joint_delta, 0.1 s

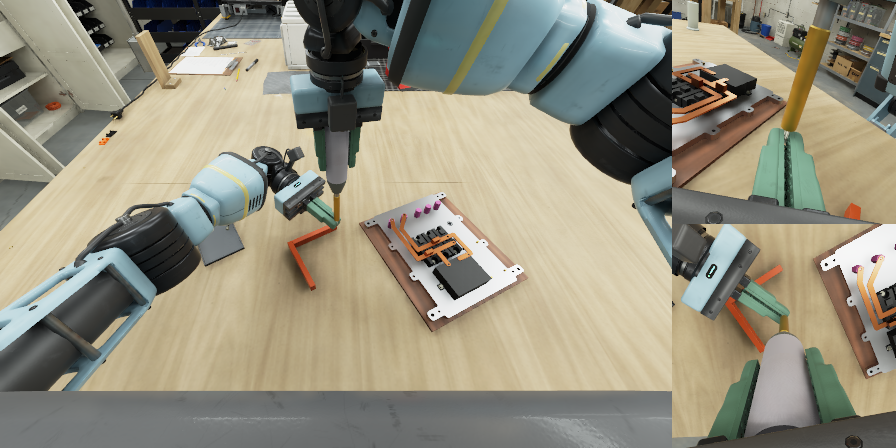R joints 128 9 -83 79 -82 101 60, 521 -1 274, 0 0 -100, 19 -98 0, 36. L joints 94 5 -73 28 -39 104 -106, 527 6 111, -63 -75 -18, -77 64 2, 3. Torso joints 391. Base. Head 0 52. Camera 195 0 527, 61 0 -79, 0 -100 0

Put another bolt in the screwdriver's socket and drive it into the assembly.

R500501501501500500500484 L500500500499500500500515 B500500500
